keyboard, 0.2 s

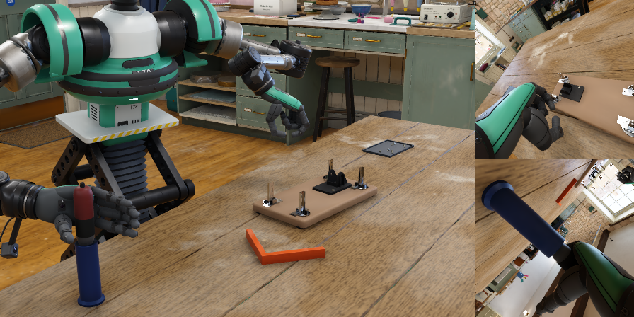R -229 441 969, 63 4 -78, 76 16 62, 96, tips 15 -12 123, 21 104 125, 4 106 125, -13 106 122, -27 100 104. L 121 451 1548, 1 100 -8, -100 1 -9, 4, tips 18 -33 106, 18 -61 108, 7 -43 74, -10 -40 66, -21 -39 59. Base. Camera 594, 0 31 95, 100 1 0

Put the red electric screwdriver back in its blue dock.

R> a10 f1 w12 index 0 1 0 little 0 1 0
